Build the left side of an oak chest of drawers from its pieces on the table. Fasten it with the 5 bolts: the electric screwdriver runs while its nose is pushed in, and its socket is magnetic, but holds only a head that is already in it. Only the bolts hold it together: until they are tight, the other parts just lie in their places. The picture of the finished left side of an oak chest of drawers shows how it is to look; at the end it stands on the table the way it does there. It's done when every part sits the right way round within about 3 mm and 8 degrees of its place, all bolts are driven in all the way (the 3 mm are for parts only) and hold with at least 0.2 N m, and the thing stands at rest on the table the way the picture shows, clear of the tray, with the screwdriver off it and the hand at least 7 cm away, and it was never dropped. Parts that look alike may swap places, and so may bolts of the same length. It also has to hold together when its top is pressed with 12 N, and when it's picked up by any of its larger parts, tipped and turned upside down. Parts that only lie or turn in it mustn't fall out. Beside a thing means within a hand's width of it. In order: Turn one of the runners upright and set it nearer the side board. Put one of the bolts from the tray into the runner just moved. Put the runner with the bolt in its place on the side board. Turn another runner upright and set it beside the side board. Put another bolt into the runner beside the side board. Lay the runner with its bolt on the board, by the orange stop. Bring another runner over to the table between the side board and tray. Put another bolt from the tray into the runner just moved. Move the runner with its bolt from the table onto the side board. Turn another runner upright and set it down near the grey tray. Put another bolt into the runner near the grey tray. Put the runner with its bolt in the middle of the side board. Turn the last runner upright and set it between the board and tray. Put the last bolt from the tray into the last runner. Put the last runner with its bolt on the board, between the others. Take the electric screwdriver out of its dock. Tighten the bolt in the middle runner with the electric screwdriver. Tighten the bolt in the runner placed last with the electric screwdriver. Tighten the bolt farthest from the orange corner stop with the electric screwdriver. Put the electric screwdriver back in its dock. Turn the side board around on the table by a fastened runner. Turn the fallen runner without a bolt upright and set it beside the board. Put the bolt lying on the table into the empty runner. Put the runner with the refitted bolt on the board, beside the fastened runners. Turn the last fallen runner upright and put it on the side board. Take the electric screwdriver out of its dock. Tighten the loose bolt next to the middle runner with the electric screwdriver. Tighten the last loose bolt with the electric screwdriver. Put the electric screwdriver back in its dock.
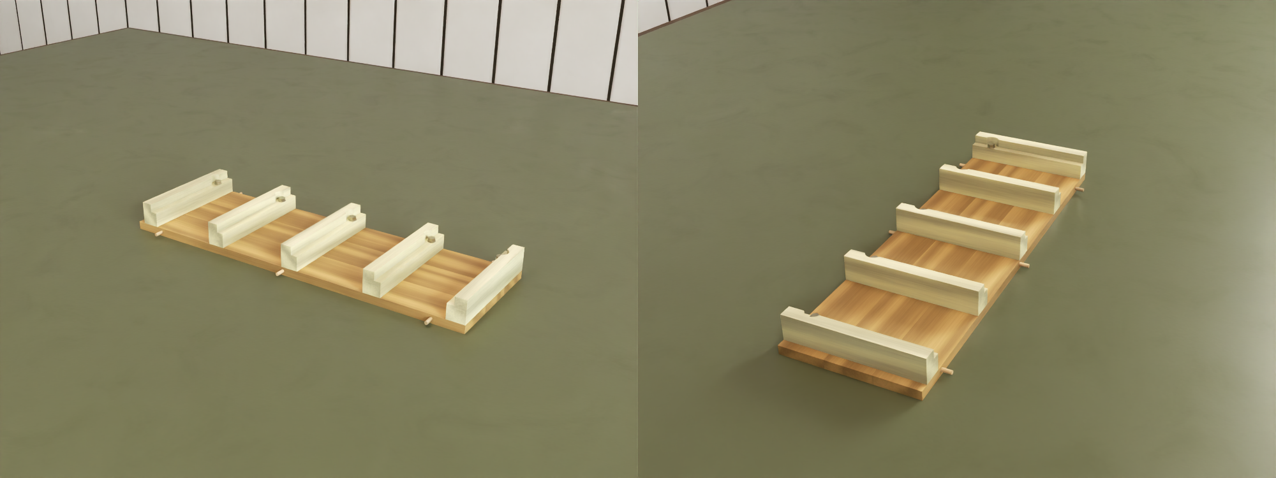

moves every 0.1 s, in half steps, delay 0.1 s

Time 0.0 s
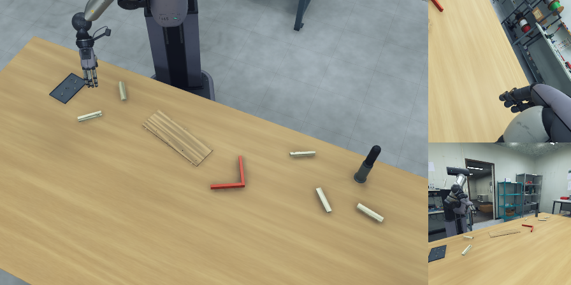C557 R378823538500600498510498400081t513490603i518589604m503589605r489590602e425753610

R502498501
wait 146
Rt500498499i500503498m500501499
Rt500491496i500510495m500507497r500504498
Rt499485491i500516490m500512492r500509495
Rt498483488i500514490m500514491r500517489
Rt500487490i500512490m500514490r500517488
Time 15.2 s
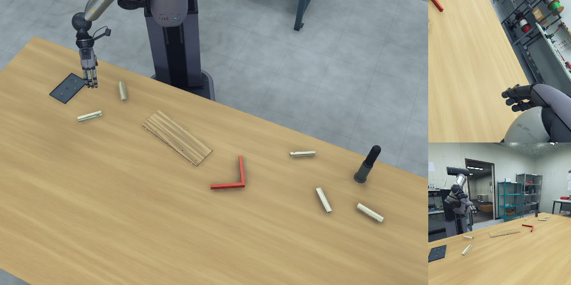C557 R378823538500600498510498400081t512479598i518601598m503598600r489596599e425753610

Rm500510492
Rt501497496m500506495r500506495
Rt501499498r500502498
hold
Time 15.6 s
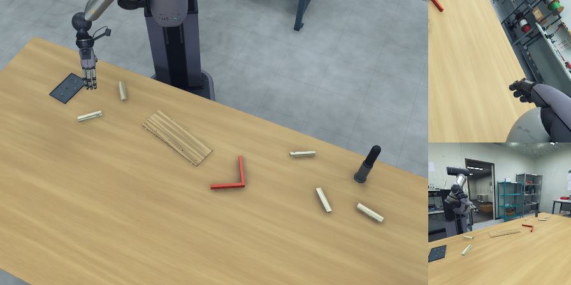C557 R378823538500600498510498400081t512469589i518610590m503610591r489611588e425753610

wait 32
B500501497
B502506488
B505513474
B507520460
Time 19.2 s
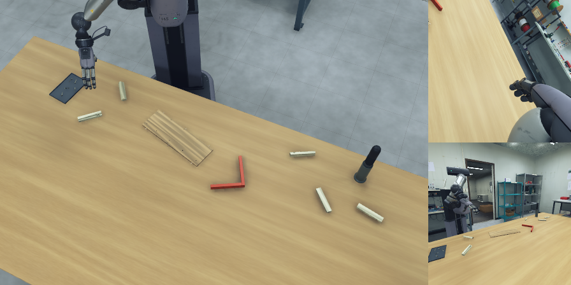C557 R376823540500600498506498400081t513469589i518610590m503610591r489611588e425753610

B509525447
B511529438
B512532431
B513534428
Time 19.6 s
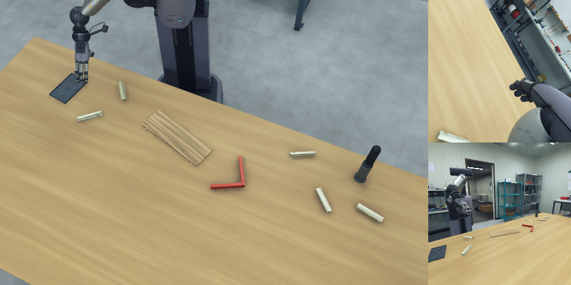C557 R369823548500600498491498400081t513469589i518610590m503610591r489611588e429753610

B513535428
B513533431
B512530437
B510525446
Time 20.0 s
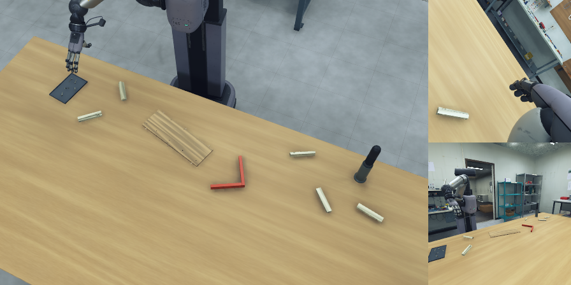C557 R362823561499600498470498405081t513469589i518610590m503610591r489611588e433753609

B507520457
B504514471
B502507486
hold
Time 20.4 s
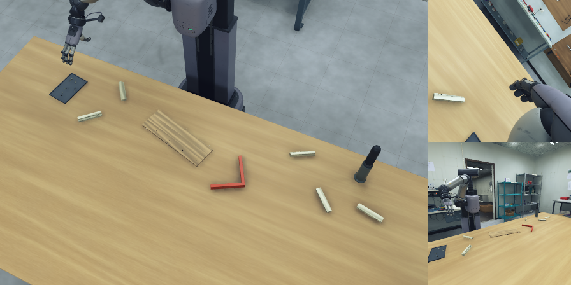C557 R359823568499600498459498409081t513469589i518610590m503610591r489611588e435753608

hold
hold
hold
hold
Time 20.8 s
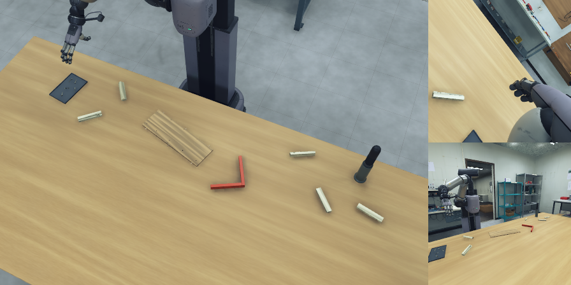C557 R359823568499600498459498409081t513469589i518610590m503610591r489611588e435753608

hold
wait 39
Rt500502503i500497503m500497503r500496503
Rt500505505i500495504m500495504r500495504
Rm500495504r500495504
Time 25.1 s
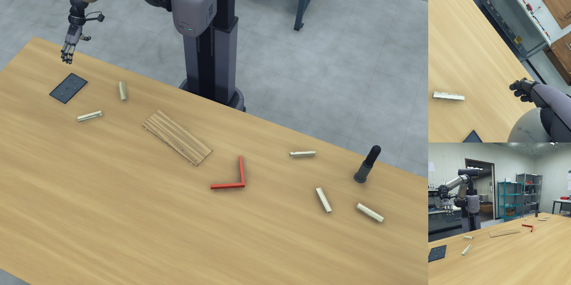C557 R359823568499600498459498409081t513470590i518608591m503609592r489609589e435753608

Ri500495504m500495504r500495504
Ri500496503m500496503r500496503
Rt500501501
Rt500502501
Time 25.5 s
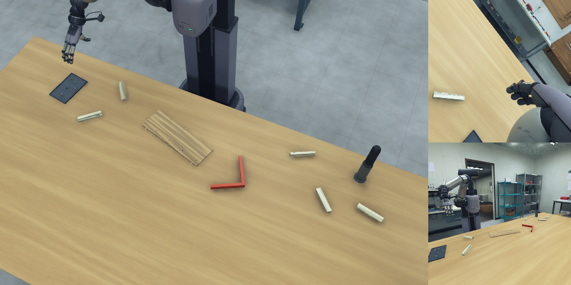C557 R359823568499600498459498409081t513474594i518602596m503603597r489603594e435753608

Rt500501500
Rt500506503i500495502m500497501
Rt500514507i500490504m500494502
Rt500521509i499487505m500492502
Rt500519507i500489504m500494502
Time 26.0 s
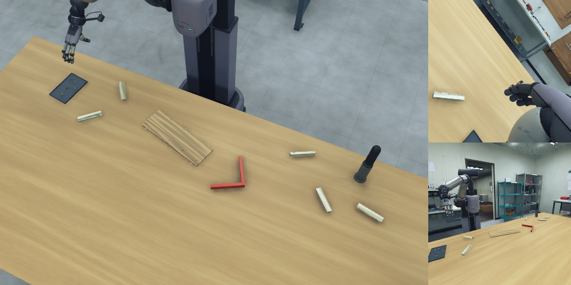C557 R359823568499600498459498409081t513484599i518595599m503598599r489603594e435753608

Rt500489495i500509497m500505499
hold
hold
hold
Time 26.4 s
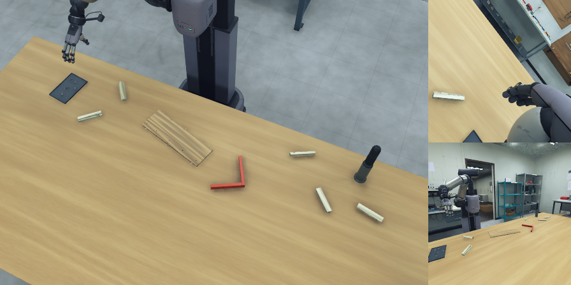C557 R359823568499600498459498409081t513479597i518601597m503601598r489603594e435753608

Rt500498499
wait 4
R504500495497498500500
R505502486496496499500
R506504475492492501500
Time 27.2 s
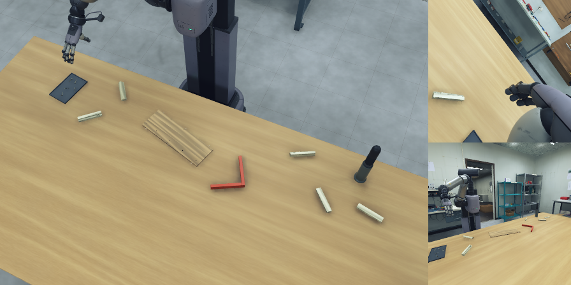C557 R359823568499600498459498409081t513477596i518602597m503602598r489603594e435753608

R509508462487490500500e489504492
R512510447482486501500
R516512435477484500500e481508486
R516512425473482502500
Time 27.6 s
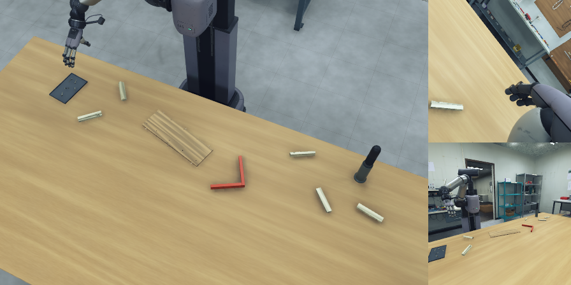C557 R360824561499600490465491407081t513477596i518602597m503602598r489603594e432753607

R518512416469482502500e472510487
R520512410465484504500
R519510404459486504500
R519508402456490505500
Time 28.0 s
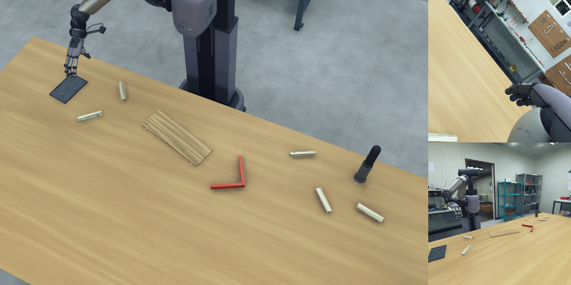C557 R363827547500596473475474407081t513477596i518602597m503602598r489603594e427755605

R516506402454496505500e458516483
R512506404452502507500e456518482
R505506409454508508500e455520484
R499508417455516506500e452524484
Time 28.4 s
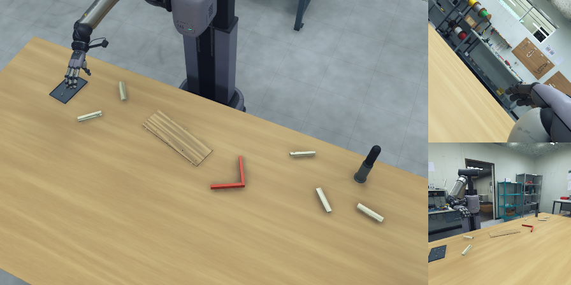C557 R365828530498586450478451416081t513477596i518602597m503602598r489603594e420758602

R491510426459526504500e452526484
R485514436463534502500e451528486
R478522449472540501500e452530487
R473532462480546497500e452532487
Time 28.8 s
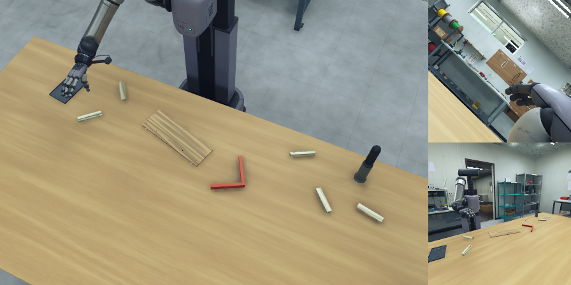C557 R363829517488573433469433433081t513477596i518602597m503602598r489603594e412762600

R471544476489550492500e451532488
R472554487498552486500e453534490
R477566498506554482500e453534492
R483576510515552476500e455534494
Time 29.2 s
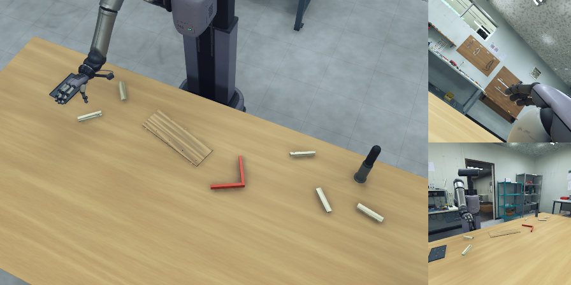C557 R358837513473570434449431448081t513477596i518602597m503602598r489603594e405768598

R491582518523548472500e458534496
R501586526528544469500e458534499
R507584530533538470500e460534500
R509582534538532469500e460532503
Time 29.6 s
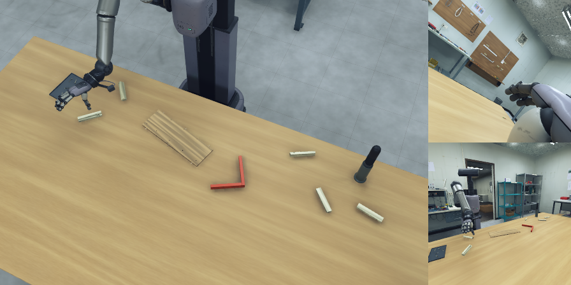C557 R357851516469581451427446458081t513477596i518602597m503602598r489603594e398773597

R508574539540526470500e462530504
R508566539542518471500e464528508
R507554538542512474500e466526509
R506546535540506477500
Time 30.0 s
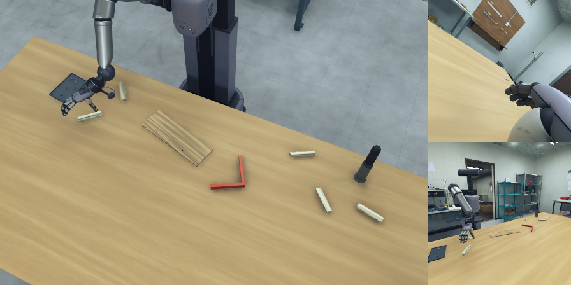C557 R358863523478594475414469460081t513477596i518602597m503602598r489603594e392778598

R505536534536502479500e473520510
R503530530530498483500
R504522525525496484500
R502518521521496486500
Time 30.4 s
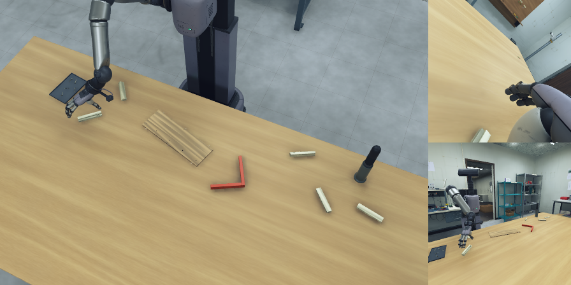C557 R359869529489599494411487457081t513477596i518602597m503602598r489603594e388781600

R504514518517496488500
R503510512512496491500
R503504510
R504502505504498498500
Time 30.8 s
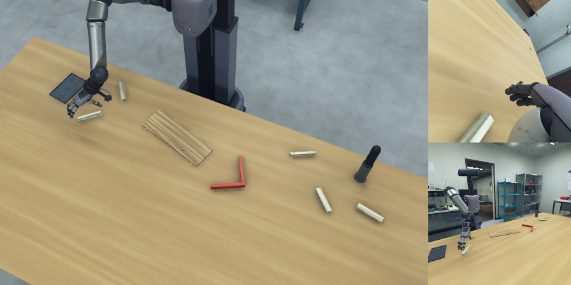C557 R359872532496600503411497454081t513477596i518602597m503602598r489603594e386783601

hold
hold
hold
hold
hold
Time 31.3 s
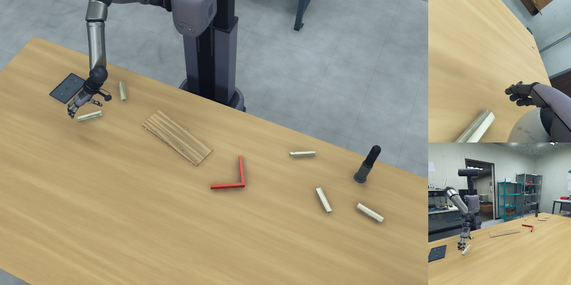C557 R360872533496600504411498453081t513477596i518602597m503602598r489603594e386783601

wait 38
R503504500
R506518502
R508536503
R508550503
R506552502
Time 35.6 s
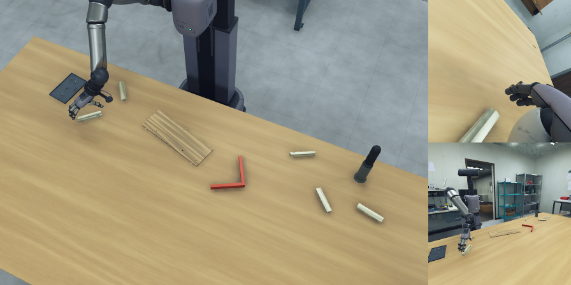C557 R360877533496600504411499454081t513477596i518602597m503602598r489603594e386785599

R504544501
R502530501
R502516501
hold
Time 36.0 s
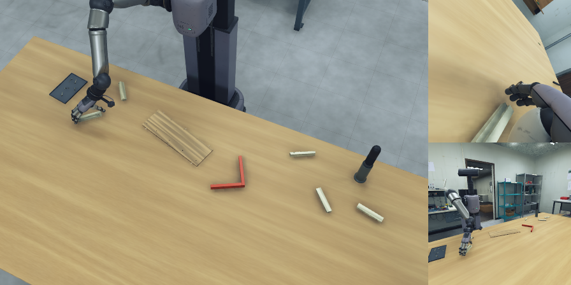C557 R360883533496600504411498454081t513477596i518602597m503602598r489603594e386789597

hold
Rt500505503i500493504m500495503r500495503
hold
Ri500494504m500495504r500496503
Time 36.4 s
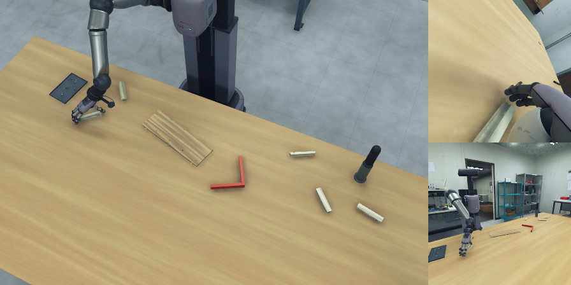C557 R360883533496600504411498454081t513480598i517597600m503598600r489599596e386789597

Rt500503501i500496502m500495503r500496503
Rt500502501r500496503
Rt500502501
Rt500502501
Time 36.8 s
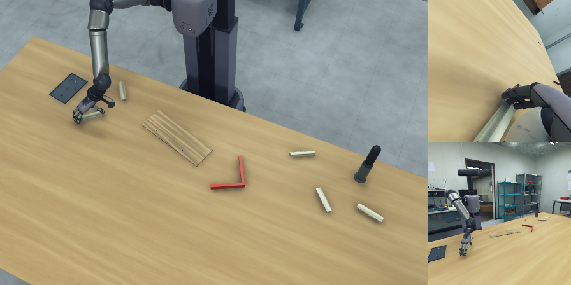C557 R360883533496600504411498453081t513483600i517593602m503594603r490595600e386789597

Rt500501500i500501499r500497502
Rt500503501i500499501m500498501r500495502
hold
Rt499504501i500497501m500497501r500498501
Rt499504501i500497501m500496501r500499500
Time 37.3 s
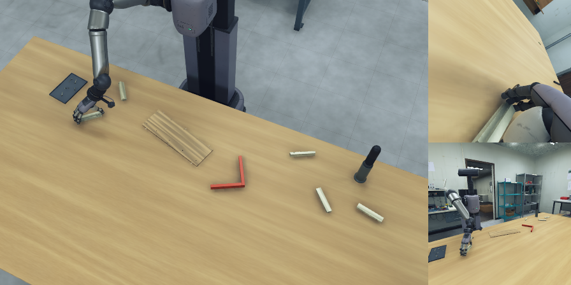C557 R360883533496600504411498453081t513485600i517591603m503594603r489592601e386789597

Rm500495501
Rr500498501
Rr500498500
hold
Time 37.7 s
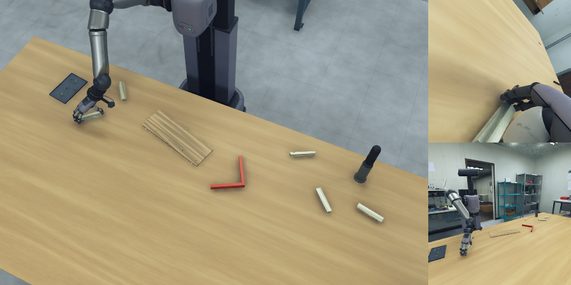C557 R360883533496600504411498453081t513485600i517590603m503594603r489592601e386789597

Rt498502501r500498501
Rr501499500
R502498501494500498500
R502498504486500495500r501498501
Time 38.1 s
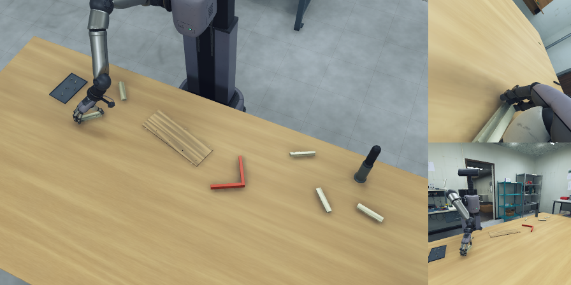C557 R360883533497600502411498453081t513485601i517590603m503594603r490592601e386789597

R501498506476500492500r500499500
R500496507468502489500m501496501
R500494510462500487500t499502500r500498501
R499494512456500485500r500499500
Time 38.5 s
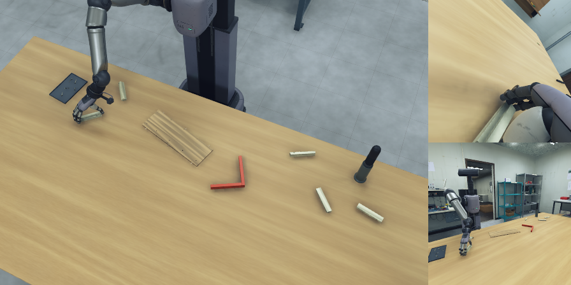C557 R360883533502599488411496454081t513485601i517590603m504594603r490593600e382787602

R500494513455500484500
R500494513453500482500r500498501
R500494513453500482500r500499501
R499496512452500484500
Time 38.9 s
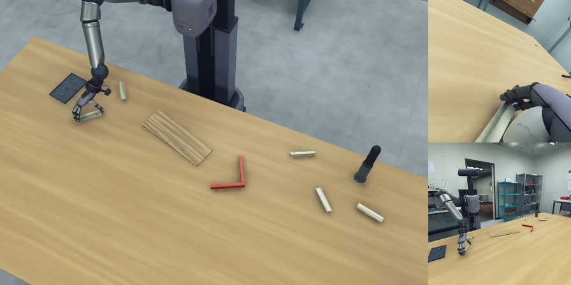C557 R360883534511591460410492456081t513485600i517590603m504594603r490593601e372792614

R498496513452500484500m499496501r500497501
R496496512452500484500r500496501
R495498514452500484500m499498501
R495500514452500484500t500502501
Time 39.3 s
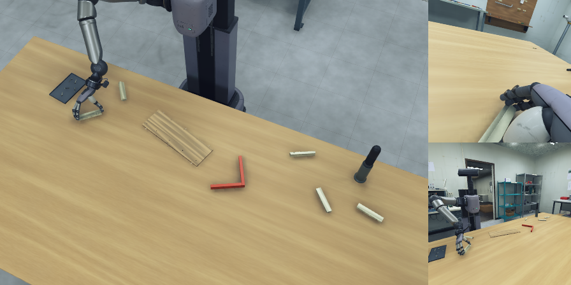C557 R360882535518578440410489458081t513485600i517590603m504592604r489592601e364803628

R496500515452500484500m499499500
R496502515454500485500i500499500
R496502512458500486500
R497504510464500488500t499501500
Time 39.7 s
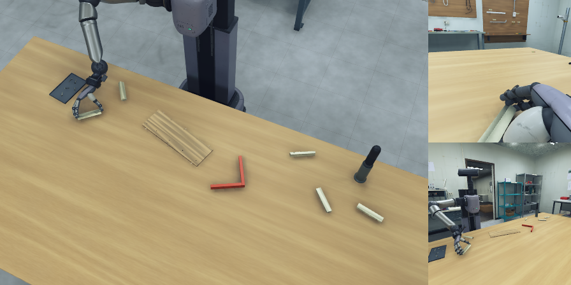C557 R359882536524558422409486462081t513485601i517589603m504592604r489592601e362815637

R497504508470500490500t499502500
R499504504476500492500r500498501
R500502503485500494500t500501500m500499500r500499500
R502502501491500496500t500499500m500501500r500501500
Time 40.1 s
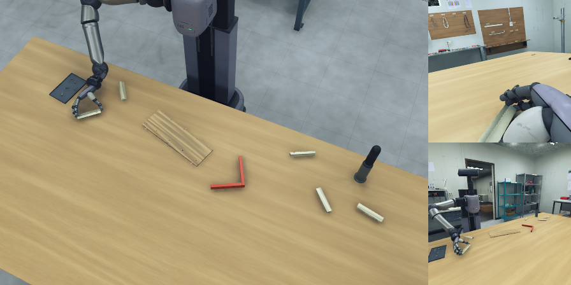C557 R359882537526545414408485464081t514485600i517589603m504592604r489593601e362820640

Rt500498499i500502499m500502499r500502499
Rt499497499i500504498m500503498r500503498
Rt503496498i500505497m500504497r500504497
R501498498t502494497i500508496m500508495r500508495
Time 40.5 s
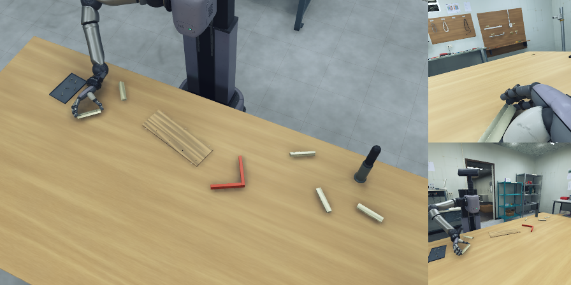C557 R359883537527543414408485464081t514482599i517592601m504595602r489595599e362820640

Rt499495497i500508496m499507496
Rt495497498r500505497
Rt498499499i500504498
hold
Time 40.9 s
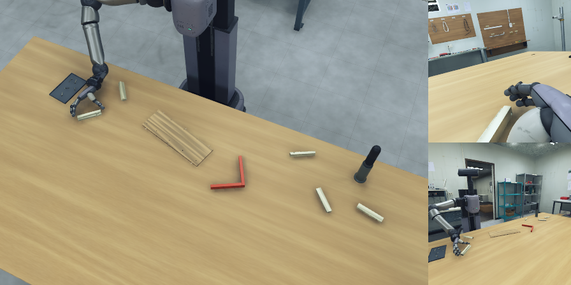C557 R359882537527543414408485464081t513477596i517601597m503602598r489603595e362820640

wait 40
R502488501
R502474501t500502501i500496502m500496502r500496503
R500458500503496502500t500510506i500488507m500488507r500488507
R501446498508488503500t500512507i500488507m500488507r500487507
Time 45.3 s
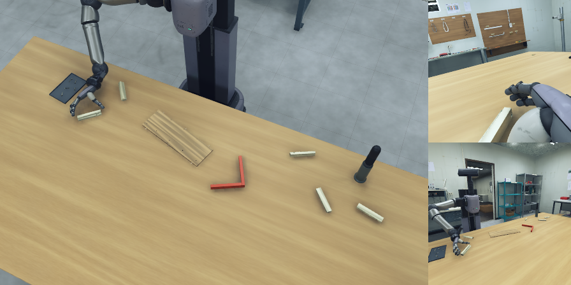C557 R359880537526544414408485464081t513478597i517599598m503600599r489601596e362819641

R500446497517476508500i500489506m500488505r500487504
R500452497524462511500t500508503i500488503m500488502r500488502
R500460497528452516500t500513502i500489501m500489500r500487500
R500466497533446520500i500488500m500488500r500487500
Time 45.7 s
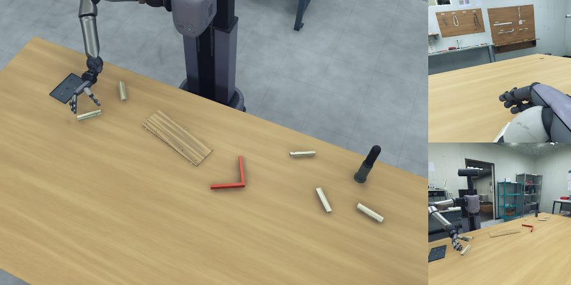C557 R359873537536553423415486450081t513490604i517583606m503584605r489584602e362813645

R498472496532444524500t500507501i500489500m500488500r500488500
R498476496532442527500t499509500i500488500m500488500r500488500
R498482496530442530500t500511500i500488500m500488500r500488500
R500486497526440532500i500493500m500490500r500495500
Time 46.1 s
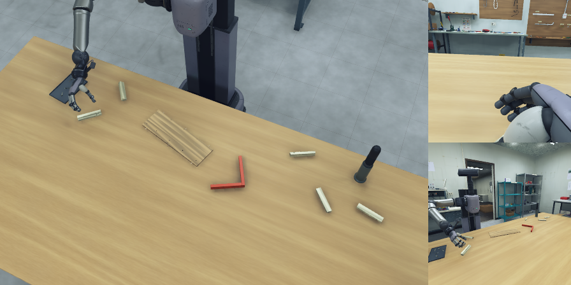C557 R358869537549570448437487424053t513503605i517568605m503569605r489568602e362809643

R501490496525442534500t500509500i500495500m500495500r500496500
R502494497521442536500t500500499i500499500m500499500r500498500
R504496495518442536500t500509499i500493499m500497499
R504498495516442539500t501519496i500487497m500493498
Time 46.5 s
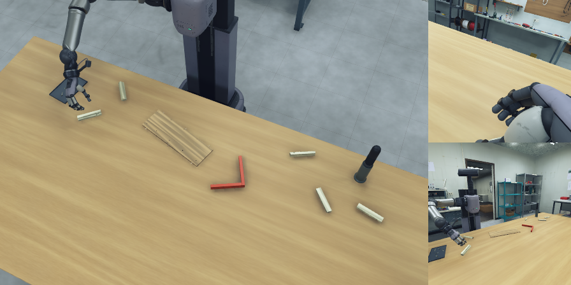C557 R357868537547585474467489406039t513511604i517562605m503563605r489562602e363807636

R505500496513442540500t502528493i500483496m500490498
R505502496510442540500i500489497m500494499
R507506498506442539500t499490503i500510503m500505502
R507508498503444540500i500514503m500507502
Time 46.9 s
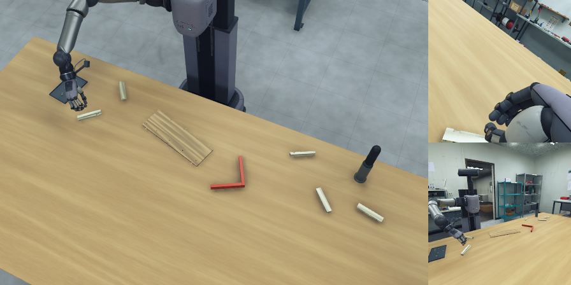C557 R357868537532595493502493400001t514537599i517547602m503554603r489562602e364806629

R507510500500448537500
R506512502498454533500
R508512503496460529500
R505514504495466524500
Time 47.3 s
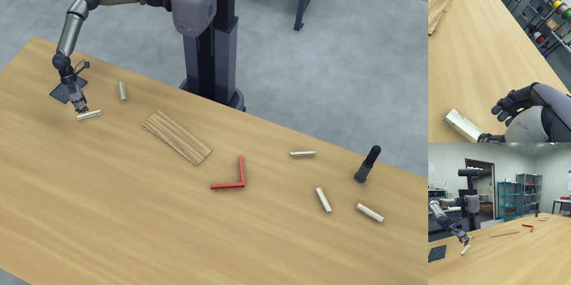C557 R357870536511599500534496406030t512518605i517561605m503561605r489562602e365806625

R506514502496472519500t500499500
R504514501496478515500
R504510501497486510500
hold
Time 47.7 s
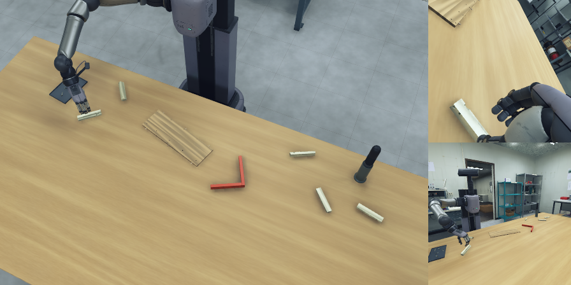C557 R357872536502600499546498411031t512518605i517561605m503561605r489562602e365807624

hold
hold
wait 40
R502496501500502500500t500495500i500505500m500505500r500505500
R500494500500508500500t500487500i500514500m500514500r500513500
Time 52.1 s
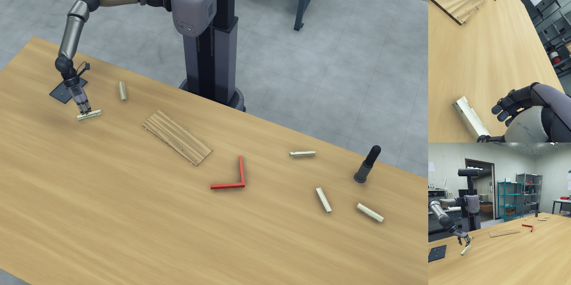C557 R357873536501600498547498412031t512517605i517561605m503561605r489562602e365807624

R494492501500516500500t500479500i500521500m500520500r500518501
R486492499499526502500t500475498i500525498m500523500r500520500
R476494502499536502500t501476494i500525493m500525494r500523495
R464496501499548502500t499480492i500519492m500521492r500522492
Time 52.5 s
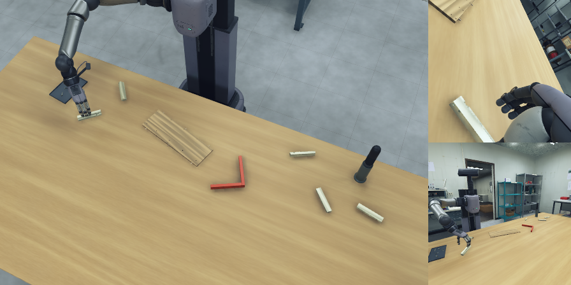C557 R356872536500600498539498408079t512494604i517586604m503584606r489583603e365805626

R456498502499556502500t499487493i500512493
R449500502499562502500t498493495r500508496
R444502501500564503500t501497498r500503498e506470495
R442504501500566503500
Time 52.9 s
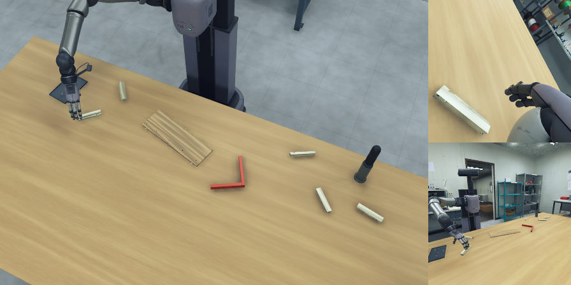C557 R348872537499600498508498400081t511478596i517602597m503601598r489602595e365801627

R440506500500568503500m500501500
R437506500500568503500
R437504500500568503500
R437504500499568504500
